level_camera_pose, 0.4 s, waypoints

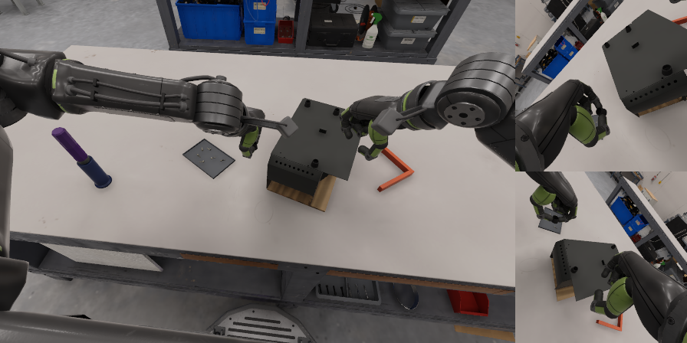R 196 357 335, -1 100 3, -40 -3 92, 15, tips 17 26 106, 18 67 108, 6 44 74, -10 40 66, -21 39 59. L -12 414 381, 0 100 3, -30 2 -95, 5, tips 17 -33 106, 18 -59 108, 7 -45 63, -10 -43 56, -22 -42 51. Base. Head 6 53. Camera 597, 0 80 60, 100 0 0
R549589334499600503460497592015t500500500i500500500m500500500r500500500l500500500 L497603345500600503470502405005t500500500i500500500m500500500r500500500l500500500 B500500500 E500500

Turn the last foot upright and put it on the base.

Rm500500499 L513607349502600502450503413000t500497498i501506497
